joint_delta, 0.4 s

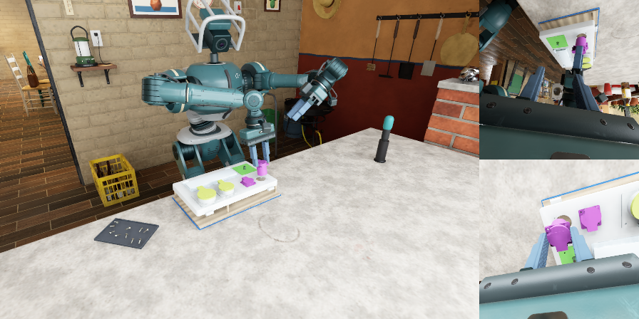R joints 105 32 -104 93 -83 76 62, 520 -118 121, 15 6 -99, -3 -100 -7, 36. L joints 93 27 -74 70 -53 88 -72, 505 36 250, -25 -65 -72, 88 -47 12, 48. Torso joints 275. Base. Camera 1170 -657 530, -74 51 -43, 57 82 -1

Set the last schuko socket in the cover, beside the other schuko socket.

R497475488476493521479464 B500500500
